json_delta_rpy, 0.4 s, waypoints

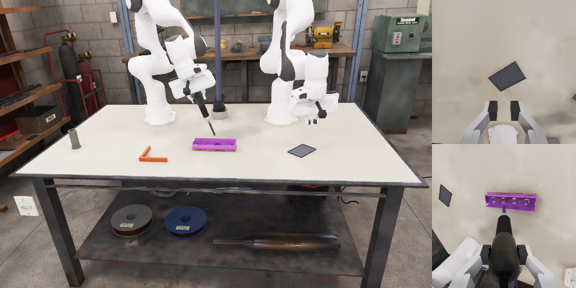R 425 -35 250, 2 33 -94, -8 -94 -33, 35. L 498 458 170, -1 0 -100, 23 -97 0, 18. Camera 1770 239 674, -89 -14 -43, -13 99 -5

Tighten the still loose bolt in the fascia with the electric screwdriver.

{"right": {"position": {"x": 5.0, "y": 101.4, "z": 21.5}, "rotation": {"roll": -20.7, "pitch": 1.2, "yaw": 0.5}, "grip": 0.00}, "left": {"position": {"x": 0.0, "y": 0.1, "z": 0.0}}}
